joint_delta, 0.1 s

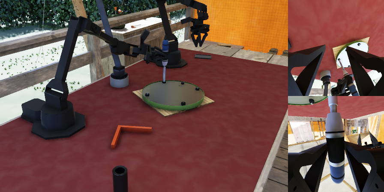R joints 90 29 92 -102 57 -57, 228 97 181, 82 56 -14, -56 83 2, 31. L joints 17 -25 124 17 70 64, 296 336 190, 12 -33 -94, 76 -58 30, 44. Camera 879 -1085 589, -50 75 -43, 83 55 0

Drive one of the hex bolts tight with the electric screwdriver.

R500500500500500500495
